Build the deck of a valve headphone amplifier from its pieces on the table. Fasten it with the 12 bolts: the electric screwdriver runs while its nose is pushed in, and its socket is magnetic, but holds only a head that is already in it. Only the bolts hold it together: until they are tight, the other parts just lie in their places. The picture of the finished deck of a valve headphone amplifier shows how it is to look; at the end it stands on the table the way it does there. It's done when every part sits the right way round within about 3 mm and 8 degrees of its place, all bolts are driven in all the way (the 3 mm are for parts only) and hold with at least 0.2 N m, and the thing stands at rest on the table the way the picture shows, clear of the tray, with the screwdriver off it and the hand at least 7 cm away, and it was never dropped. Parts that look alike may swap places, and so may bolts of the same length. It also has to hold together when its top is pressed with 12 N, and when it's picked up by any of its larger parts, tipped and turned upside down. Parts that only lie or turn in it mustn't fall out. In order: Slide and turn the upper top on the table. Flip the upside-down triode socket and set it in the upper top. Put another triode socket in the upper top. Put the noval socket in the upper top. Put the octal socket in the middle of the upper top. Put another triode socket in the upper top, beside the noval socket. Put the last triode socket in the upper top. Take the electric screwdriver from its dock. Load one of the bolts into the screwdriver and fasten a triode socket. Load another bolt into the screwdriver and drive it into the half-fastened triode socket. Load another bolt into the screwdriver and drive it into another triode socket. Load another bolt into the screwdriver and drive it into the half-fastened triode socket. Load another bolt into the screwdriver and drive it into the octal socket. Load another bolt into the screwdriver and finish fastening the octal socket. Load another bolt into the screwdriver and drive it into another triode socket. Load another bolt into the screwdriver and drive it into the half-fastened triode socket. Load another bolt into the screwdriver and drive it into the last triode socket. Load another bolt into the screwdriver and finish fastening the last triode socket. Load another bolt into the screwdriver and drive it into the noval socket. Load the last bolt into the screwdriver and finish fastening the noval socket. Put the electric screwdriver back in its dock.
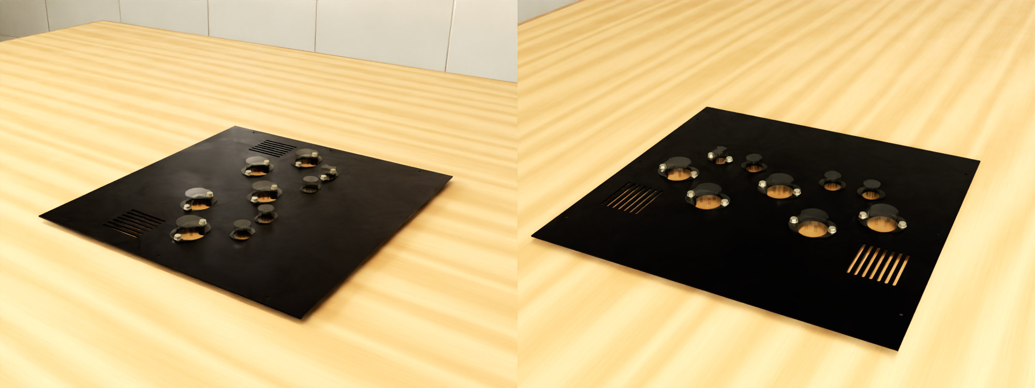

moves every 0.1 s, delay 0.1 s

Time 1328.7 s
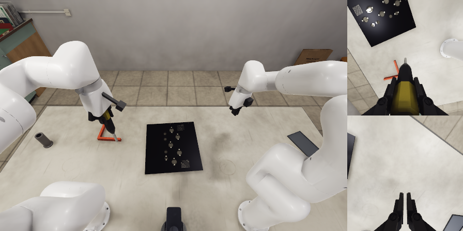C549 R581669400500600500587500550006e590566302 L428628355501600500472501404033e415571249

L447497508500486501500
L447496507500487500500
L445495507501487500500e501495510
L443496506500486500500
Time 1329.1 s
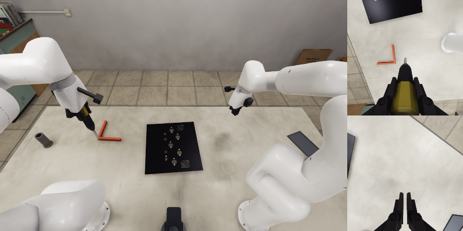C549 R581669400500600500587500550006e590566302 L406627358501600500491501400033e418570251

L441496506500486501500
L444496507500486501500
L444494509501486500500
L445495510500487500500
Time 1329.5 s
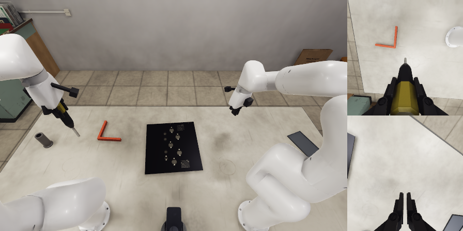C549 R581669400500600500587500550006e590566302 L383625361500600501511501401033e418567258

L443497509500487500500
L444498509500486501500
L443499509500486501500
L444498510501486501500
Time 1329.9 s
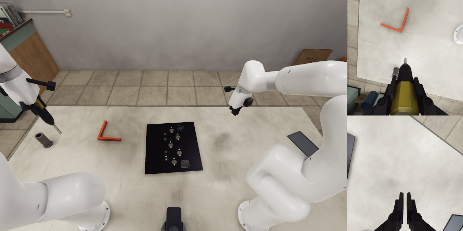C549 R581669400500600500587500550006e590566302 L360624364500600501530501405033e415564271

L443498508500486500500
L443495507501486500500
L446498507500488500500
L449502507500488501500
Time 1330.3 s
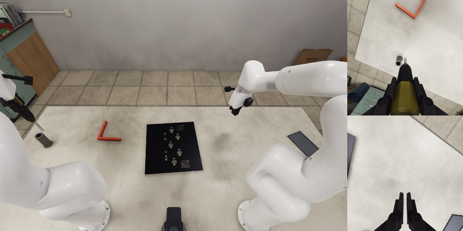C549 R581669400500600500587500550006e590566302 L337624367501600501547501412033e409563286

L463512506500490501500
L479519504501491501500
L492524503501493501500
L499524501500495500500
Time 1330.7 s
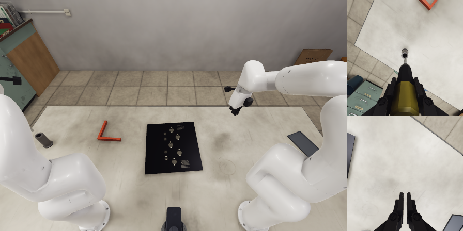C549 R581669400500600500587500550006e590566302 L323630369500600501559501420033e404565298

L502520501
L502518501
L501514501
L501514500
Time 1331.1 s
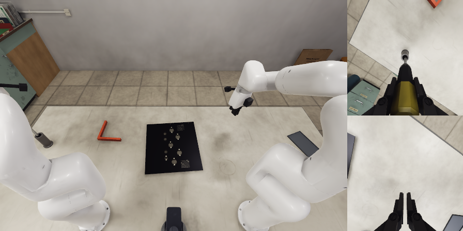C549 R581669400500600500587500550006e590566302 L323638370500600501562501421033e403565298

L501518500
L500522500
L499524501
L499525500
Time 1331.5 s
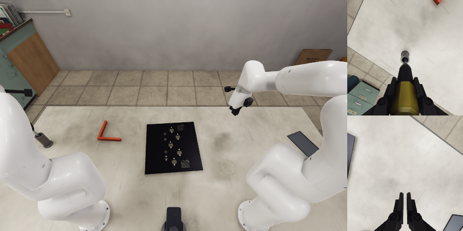C549 R581669400500600500587500550006e590566302 L324646370500600501562501421033e403566299

L499525500
L500523500
L500517501
L501512500
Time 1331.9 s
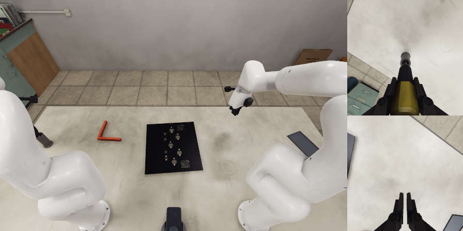C549 R581669400500600500587500550006e590566302 L323657370500600501562501421033e402567302

L500505501
L500503500
L500504500
L500503500
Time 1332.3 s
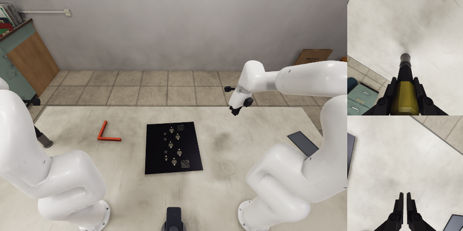C549 R581669400500600500587500550006e590566302 L324660370500600501562501421033e401567303

hold
L500503500500500501521
hold
hold
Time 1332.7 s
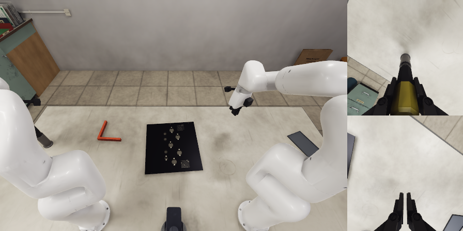C549 R581669400500600500587500550006e590566302 L323660370500600501562501421035e401567303

hold
hold
hold
hold
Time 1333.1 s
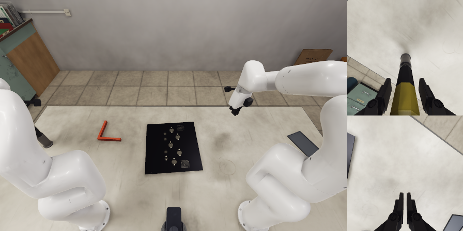C549 R581669400500600500587500550006e590566302 L324660370500600501562501421054e401567303

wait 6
L500498500500500500503
L499492500
L498484501500500500508
L498473502
L500468501500500500508
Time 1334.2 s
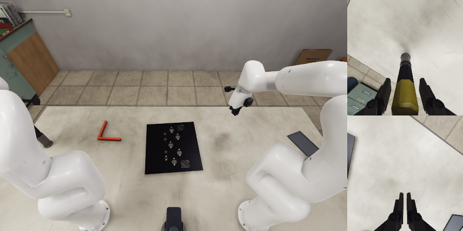C549 R581669400500600500587500550006e590566302 L323657371500600501562501421060e401567303

L500464501
L500468499500500500503
L501474499
L500481499
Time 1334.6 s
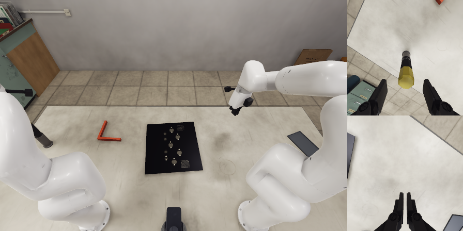C549 R581669400500600500587500550006e590566302 L323644371499600502562502421071e403566300

L500491500499500499500
L500497500
hold
hold
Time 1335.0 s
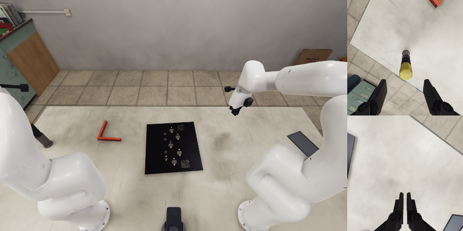C549 R581669400500600500587500550006e590566302 L323639370500600501562501421070e403566299

hold
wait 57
R500500500500500500540
R500500500500500500540
R500500500500500500540
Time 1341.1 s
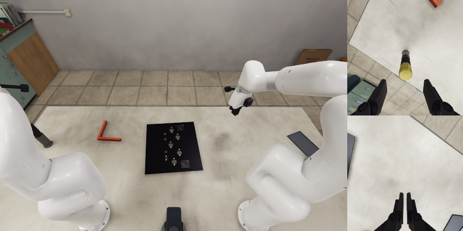C549 R581669400500600500587500550007e590566302 L323639370500600501562501421070e403566299

R500500500500500500540
R500500500500500500540
R500500500500500500540
R500500500500500500532
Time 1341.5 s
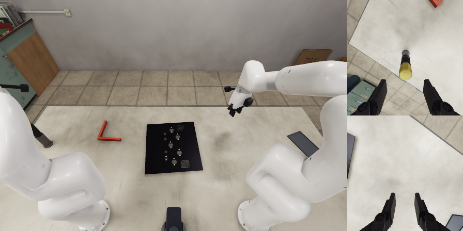C549 R581669400500600500587500550042e590566302 L323639370500600501562501421070e403566299

hold
hold
hold
hold
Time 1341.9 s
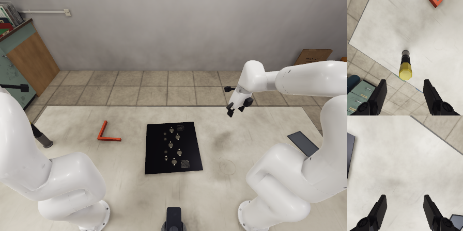C549 R581669400500600500587500550070e590566302 L323639370500600501562501421070e403566299

hold
hold
hold
hold
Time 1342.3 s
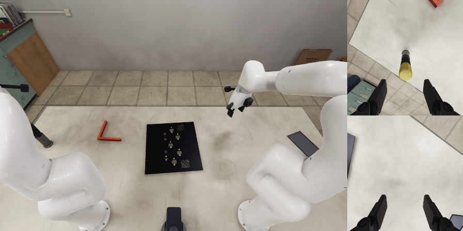C549 R581669400500600500587500550070e590566302 L323639370500600501562501421070e403566299

hold
hold
hold
hold
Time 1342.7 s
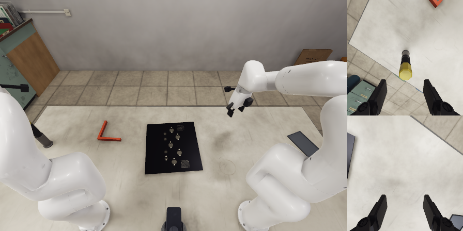C549 R581669400500600500587500550070e590566302 L323639370500600501562501421070e403566299

done
